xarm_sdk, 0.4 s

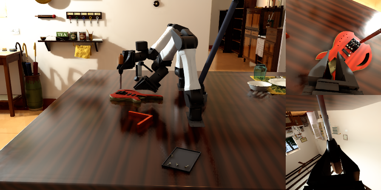R 459 -48 933, 69 72 -6, -72 69 -2, 27. L 361 32 842, 71 20 -68, 25 -97 -3, 24. Camera 263 1599 1262, 4 -96 -28, -100 -4 1
right.set_servo_cartesian([459.5, -48.4, 933.3, -160.2, 86.5, -114.2])
right.set_gripper_position(310)
left.set_servo_cartesian([360.9, 31.9, 842.5, -177.9, -47.4, 13.0])
left.set_gripper_position(275)

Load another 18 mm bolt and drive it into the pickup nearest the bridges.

right.set_servo_cartesian([460.0, -48.6, 934.9, -157.7, 86.6, -111.7])
right.set_gripper_position(192)
left.set_servo_cartesian([360.9, 31.9, 842.5, -177.8, -47.4, 13.0])
